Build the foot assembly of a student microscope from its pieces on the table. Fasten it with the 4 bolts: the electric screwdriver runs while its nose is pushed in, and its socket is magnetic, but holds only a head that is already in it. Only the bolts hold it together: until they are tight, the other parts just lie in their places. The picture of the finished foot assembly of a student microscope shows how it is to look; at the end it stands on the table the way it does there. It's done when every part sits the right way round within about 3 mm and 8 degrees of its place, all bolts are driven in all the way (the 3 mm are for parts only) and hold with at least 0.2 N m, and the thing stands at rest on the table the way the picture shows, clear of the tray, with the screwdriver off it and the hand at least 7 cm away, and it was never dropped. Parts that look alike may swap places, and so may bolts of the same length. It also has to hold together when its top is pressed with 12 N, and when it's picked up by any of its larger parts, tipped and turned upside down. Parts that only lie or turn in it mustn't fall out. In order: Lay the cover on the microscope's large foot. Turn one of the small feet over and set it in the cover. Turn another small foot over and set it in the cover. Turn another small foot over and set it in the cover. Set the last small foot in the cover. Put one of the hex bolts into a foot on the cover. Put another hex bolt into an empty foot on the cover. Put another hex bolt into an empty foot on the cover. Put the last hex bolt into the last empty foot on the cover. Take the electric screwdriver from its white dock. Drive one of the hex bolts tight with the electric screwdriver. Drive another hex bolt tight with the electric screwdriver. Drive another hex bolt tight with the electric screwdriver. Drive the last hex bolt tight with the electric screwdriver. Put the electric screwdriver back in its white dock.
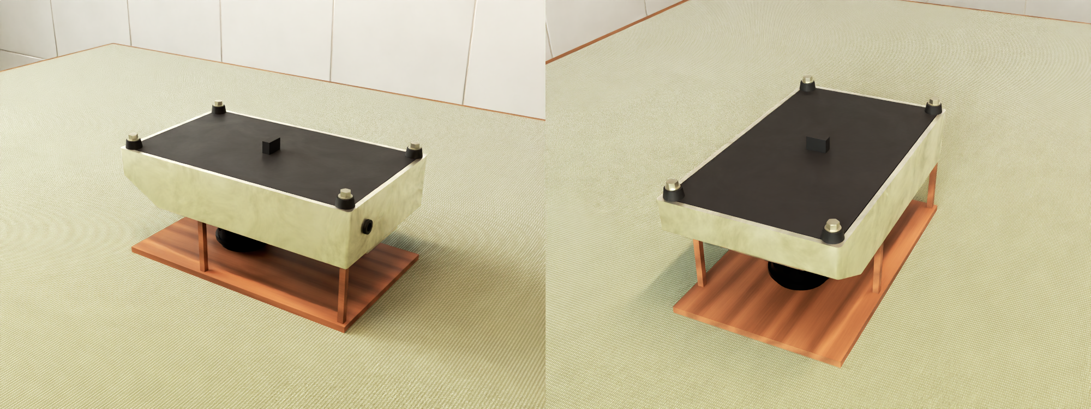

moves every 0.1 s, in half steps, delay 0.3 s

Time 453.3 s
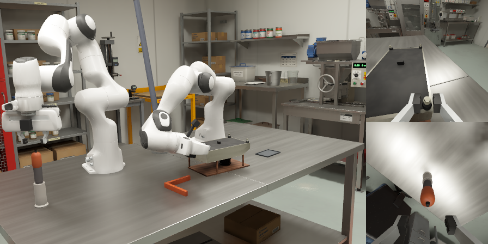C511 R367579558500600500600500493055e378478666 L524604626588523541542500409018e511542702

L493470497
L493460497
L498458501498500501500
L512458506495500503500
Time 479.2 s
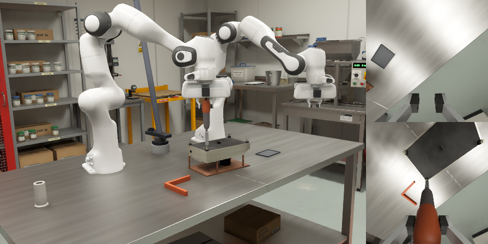C511 R523563626500600500600500492034e414473659 L665578703500600500600500492024e568479755

R500504500
R498502501
R498504501
hold
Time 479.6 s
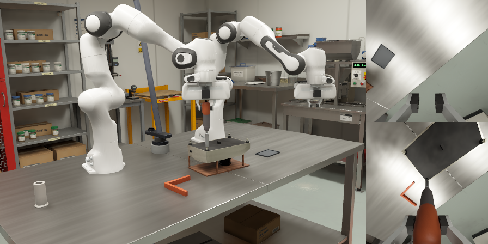C511 R523564625500600500600500493034e415473659 L665578703500600500600500492024e568479755

hold
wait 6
R500506500
R500510500
hold
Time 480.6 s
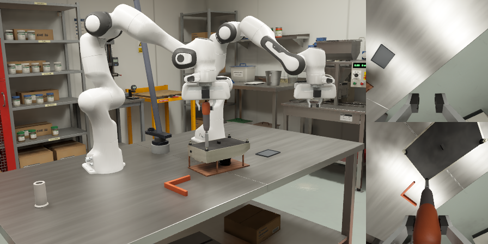C511 R523564625500600500600500492034e415473659 L665578703500600500600500492024e568479755

R498508501
R498510501
hold
hold
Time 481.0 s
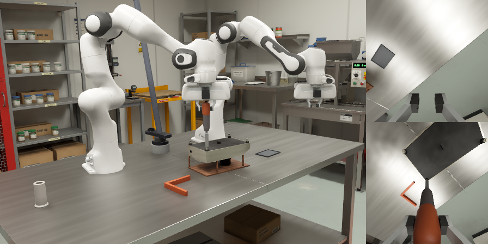C511 R523565625500600499600500493034e415473659 L665578703500600500600500492024e568479755

R501510502
hold
hold
hold
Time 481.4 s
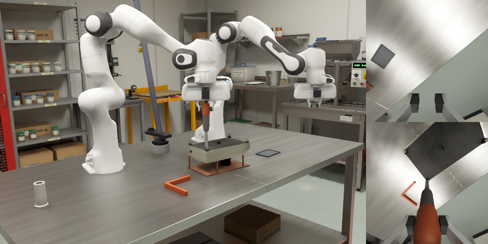C511 R523565625500600500600500493034e416473659 L665578703500600500600500492024e568479755

R497510502
R497512502
hold
hold
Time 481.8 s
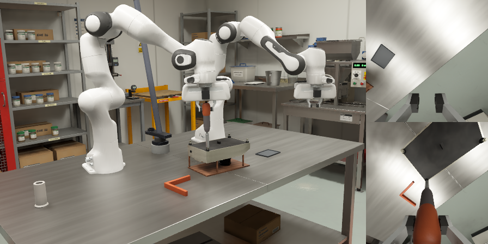C511 R523566625502600499600498493034e415473659 L665578703500600500600500492024e568479755

hold
hold
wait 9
R498510501
R497506500
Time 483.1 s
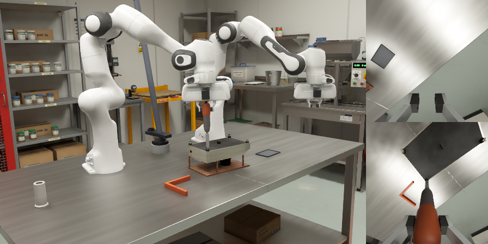C511 R523566625502600499600498493034e415473659 L665578703500600500600500492024e568479755

R497500500
R497492502
R498486501
R500478500
R502470499
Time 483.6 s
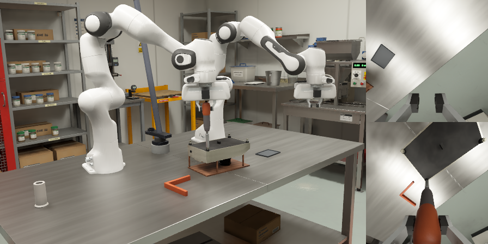C511 R523565625502600499600498492034e415473659 L665578703500600500600500492024e568479755

R500470500
R500478500
R500484500
R500490500
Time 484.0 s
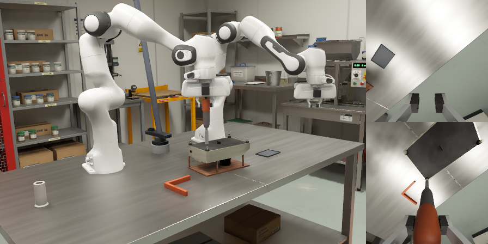C511 R523561625500600500600500492034e414472659 L665578703500600500600500492024e568479755

hold
hold
hold
hold
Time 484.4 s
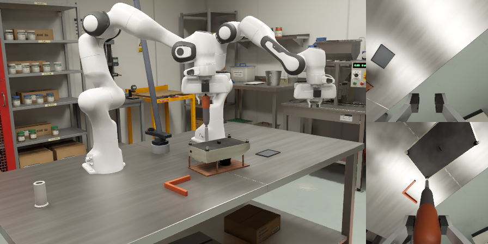C511 R523558625501600500600499492034e413472660 L665578703500600500600500492024e568479755

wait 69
R503504500
R509510499
R514518495
R520522493
R518526494
R510522497
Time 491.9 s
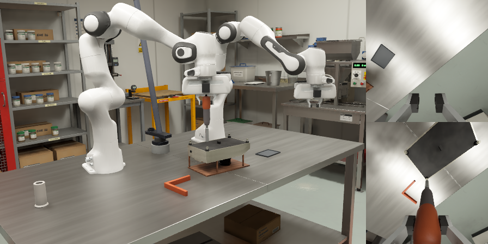C511 R523559625500600500600500493034e414472659 L665578703500600500600500492024e568479755

R500514500
R496506501
R496502501
R496500501
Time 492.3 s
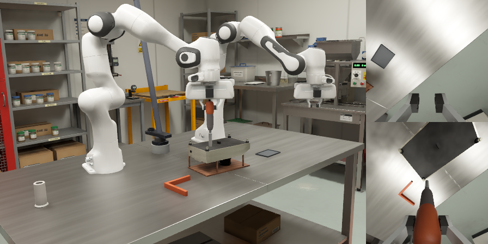C511 R527564624500600500600500493034e419473657 L665578703500600500600500492024e568479755

R494498502
R494498502
hold
R501496502
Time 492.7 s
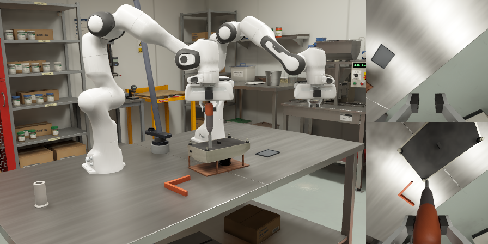C511 R526565624500600500600500493034e418473657 L665578703500600500600500492024e568479755

R503492500
R503488500
R497480500
R490472500
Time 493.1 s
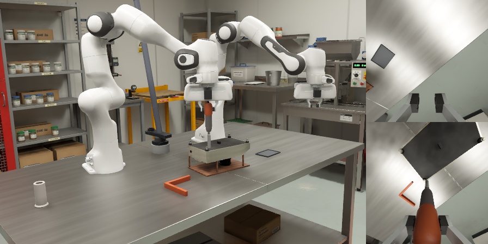C511 R525565625501600500600499492034e418473658 L665578703500600500600500492024e568479755

R487468502
R486472505
R491482504
R497492502
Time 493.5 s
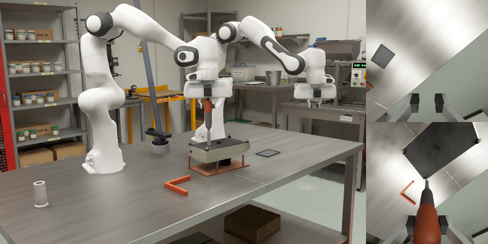C511 R525562625501600500600499492034e416473659 L665578703500600500600500492024e568479755

hold
hold
hold
hold
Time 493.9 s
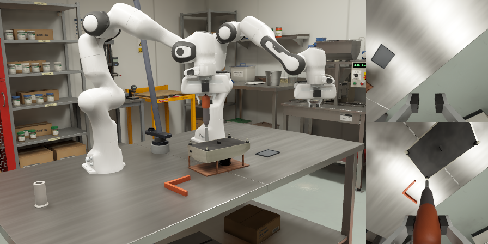C511 R523558625501600500600499492034e413472660 L665578703500600500600500492024e568479755

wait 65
R500500500
R500508500
R500516500
R498522501
R498522501
R500518500
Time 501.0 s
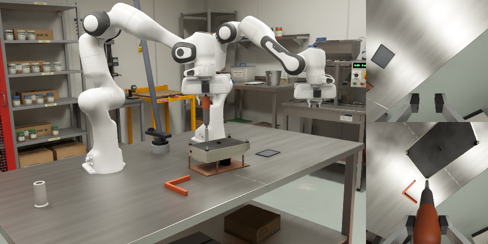C511 R523559625500600500600500492034e413472660 L665578703500600500600500492024e568479755

R502512499
R502506499
R500504500
R498504501
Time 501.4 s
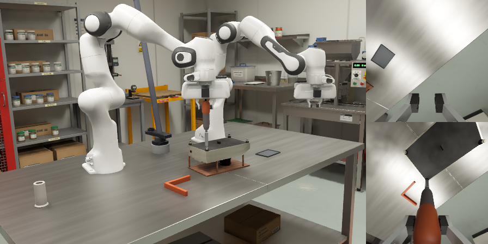C511 R523564626500600500600500493034e414473659 L665578703500600500600500492024e568479755

R498504501
hold
hold
R500498500
